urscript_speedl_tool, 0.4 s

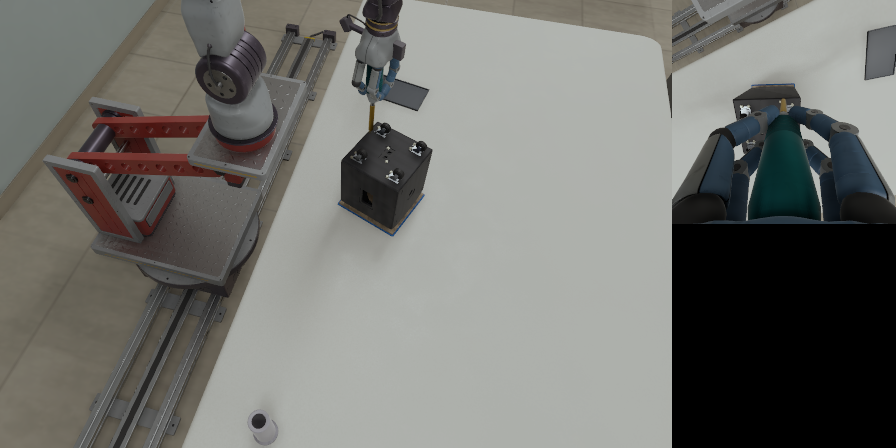R 81 704 789, -1 100 1, 59 0 81, 9, tips 20 -12 145, 18 13 146, -18 6 143, -18 -6 143. Base. Camera 1001, 0 84 54, 100 0 0

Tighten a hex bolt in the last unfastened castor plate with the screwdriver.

speedl(in_tool([-0.002, -0.008, 0.000, 0.00, 0.00, 0.00]), a=5)
rq_move(254)
set_thumb([0.000, 0.000, 0.000])
set_index([0.000, 0.000, 0.000])
set_middle([0.000, 0.000, 0.000])
set_ring([0.000, 0.000, 0.000])
set_base([0.000, 0.000, 0.000])
